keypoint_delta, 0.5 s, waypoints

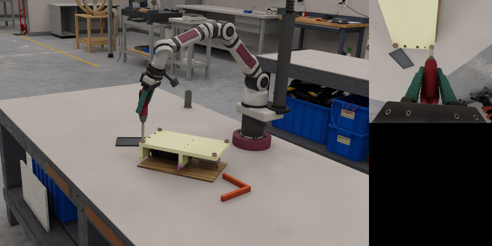R -141 472 1539, -32 94 14, -42 0 -91, 33. Camera 699, 1 32 95, 100 -4 0

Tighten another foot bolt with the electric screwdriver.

R640479427489500470517501530
